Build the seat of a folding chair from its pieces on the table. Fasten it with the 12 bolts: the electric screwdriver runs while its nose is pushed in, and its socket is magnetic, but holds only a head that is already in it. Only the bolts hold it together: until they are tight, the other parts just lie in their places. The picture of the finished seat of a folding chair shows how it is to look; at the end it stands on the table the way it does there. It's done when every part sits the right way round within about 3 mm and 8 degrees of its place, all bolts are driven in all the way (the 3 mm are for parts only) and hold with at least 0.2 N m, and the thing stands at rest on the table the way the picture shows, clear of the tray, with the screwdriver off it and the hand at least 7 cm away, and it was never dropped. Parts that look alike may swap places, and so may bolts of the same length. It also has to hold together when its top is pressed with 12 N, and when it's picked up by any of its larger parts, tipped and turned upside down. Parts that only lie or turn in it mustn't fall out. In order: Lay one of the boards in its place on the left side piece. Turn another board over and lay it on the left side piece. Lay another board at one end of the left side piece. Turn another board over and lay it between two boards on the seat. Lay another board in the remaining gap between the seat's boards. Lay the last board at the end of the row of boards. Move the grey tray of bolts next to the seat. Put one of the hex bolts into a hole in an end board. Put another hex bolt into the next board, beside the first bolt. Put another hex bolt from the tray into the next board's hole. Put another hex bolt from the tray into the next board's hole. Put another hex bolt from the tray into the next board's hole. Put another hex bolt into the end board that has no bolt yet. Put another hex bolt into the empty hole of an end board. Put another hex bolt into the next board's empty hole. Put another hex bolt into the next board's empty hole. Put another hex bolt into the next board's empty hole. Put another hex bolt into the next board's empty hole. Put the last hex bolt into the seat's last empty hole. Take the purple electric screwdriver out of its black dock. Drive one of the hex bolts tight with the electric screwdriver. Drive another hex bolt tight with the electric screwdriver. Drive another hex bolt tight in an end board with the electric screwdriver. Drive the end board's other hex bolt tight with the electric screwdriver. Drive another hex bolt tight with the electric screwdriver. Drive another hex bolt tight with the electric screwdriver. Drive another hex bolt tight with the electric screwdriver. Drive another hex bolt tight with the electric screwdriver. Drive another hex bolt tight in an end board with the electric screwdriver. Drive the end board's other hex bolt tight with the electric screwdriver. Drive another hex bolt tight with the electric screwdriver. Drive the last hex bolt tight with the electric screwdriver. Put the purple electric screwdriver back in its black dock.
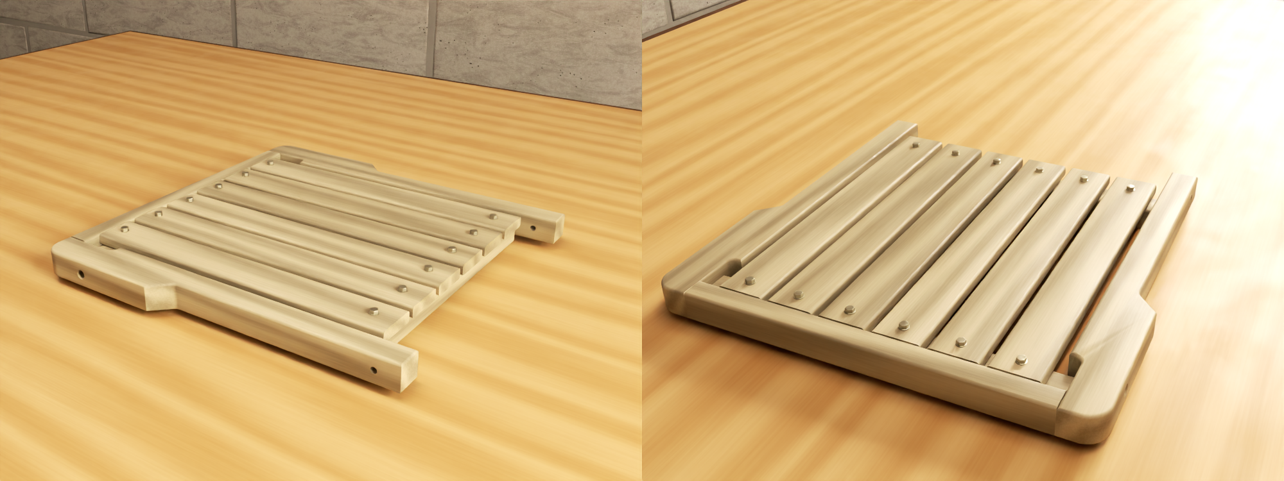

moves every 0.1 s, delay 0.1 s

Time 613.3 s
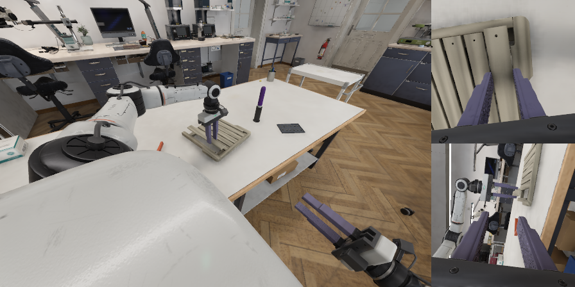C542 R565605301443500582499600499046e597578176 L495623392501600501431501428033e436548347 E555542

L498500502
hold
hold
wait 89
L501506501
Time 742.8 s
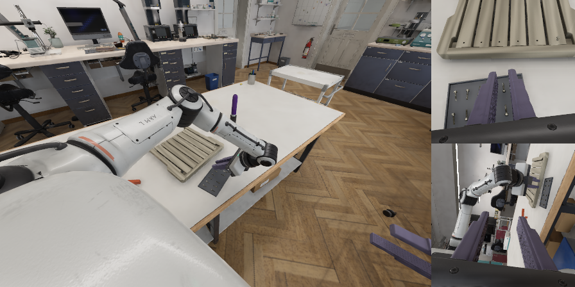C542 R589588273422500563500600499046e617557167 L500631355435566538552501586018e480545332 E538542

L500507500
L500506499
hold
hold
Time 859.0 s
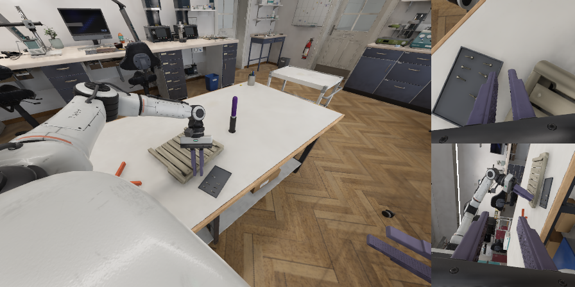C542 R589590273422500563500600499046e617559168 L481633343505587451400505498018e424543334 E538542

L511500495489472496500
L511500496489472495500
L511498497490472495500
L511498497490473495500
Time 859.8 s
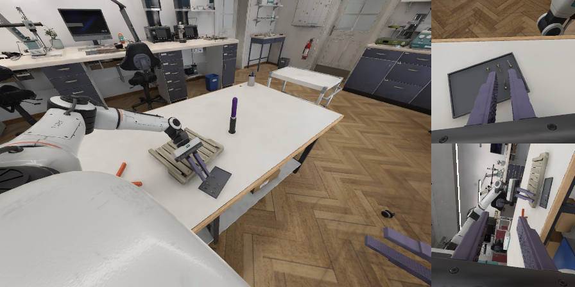C542 R589592273422500563500600499046e617559169 L490634340558566452434503425018e409548326 E538542

L502508500
L501507500
L500505500500500500500
L499503500
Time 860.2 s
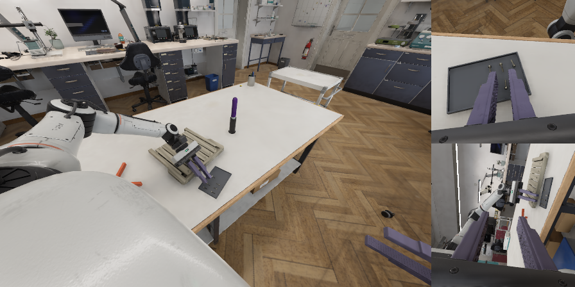C542 R589592273422500563500600499046e617559169 L491638340562564455440502420018e409550326 E538542

hold
hold
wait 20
L500502500500500500496
L501508499500502500500
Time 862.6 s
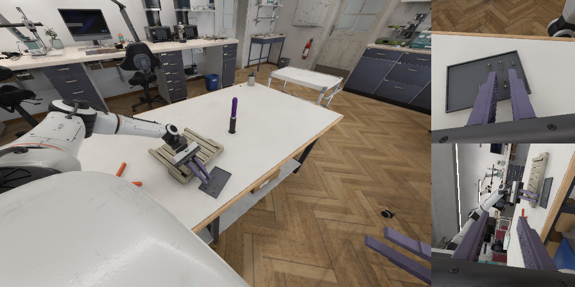C542 R589592273422500563500600499046e617559169 L491638340562564455440502420018e409550326 E538542

L501511498
L500510499500501500500
L499507500500501500500
L500504501
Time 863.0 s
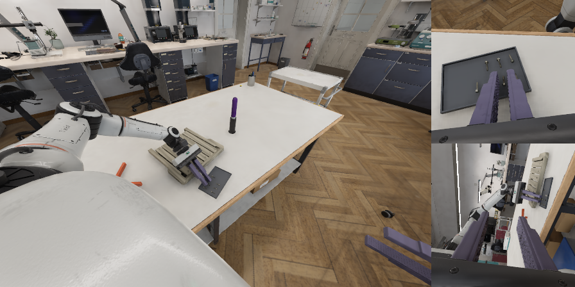C542 R589592273422500563500600499046e617559169 L491642339561564454438502421014e411552327 E538542

L501502501
L500502500500500500503
L500502500500500500503
L500502500500500500503
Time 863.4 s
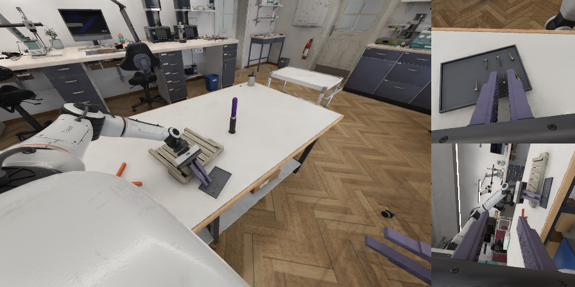C542 R589592273422500563500600499046e617559169 L491643339561564453438502422014e412553327 E538542

L499502500500500501496
L499502500
L499502500501500500496
L499502500500500500497
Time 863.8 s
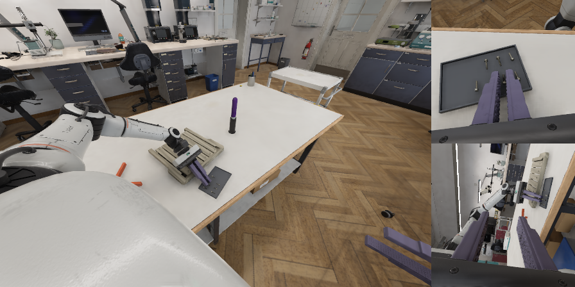C542 R589592273422500563500600499046e617559169 L491643339561564453438501422010e413553328 E538542

hold
L500502500
L500502500501500501496
L499502499501500501497
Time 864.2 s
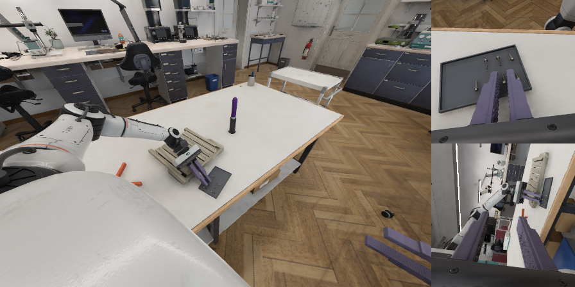C542 R589592273422500563500600499046e617559169 L491643339561564453438502422007e413553327 E538542

L500502500500500500500
hold
hold
hold
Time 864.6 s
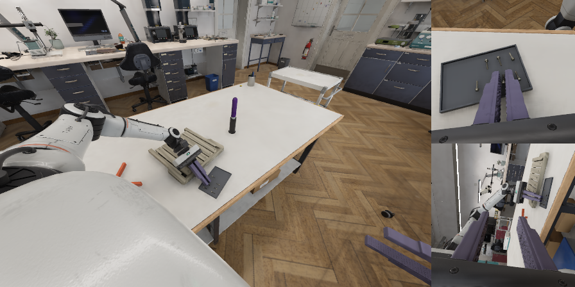C542 R589592273422500563500600499046e617559169 L491643339561564453438502422008e413553327 E538542

hold
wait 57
L499494500
L499483501
L492476507503499504500
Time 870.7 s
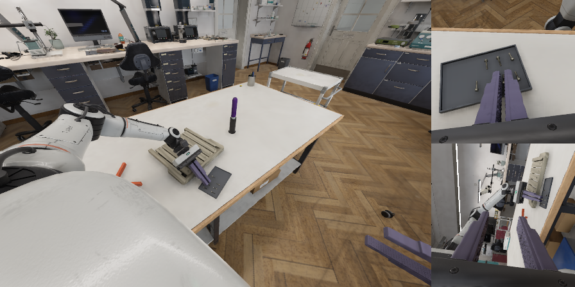C542 R589592273422500563500600499046e617559169 L491642339561564453438502422006e412553327 E538542

L479477516508497511500
L468483525511495517500
L461492531513494521500
L457497534515494523500
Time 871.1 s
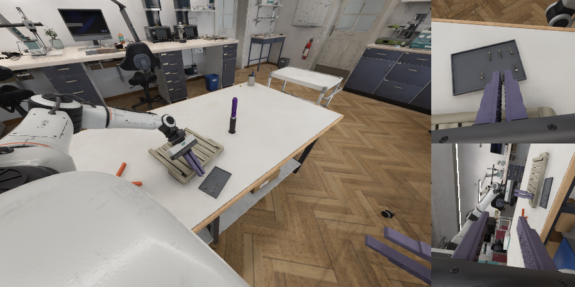C542 R589592273422500563500600499046e617559169 L483633346552577463441501419006e404545323 E538542

L455498535515494523500
L455498535515494524500
L455498535514494524500
L454497535513494525500
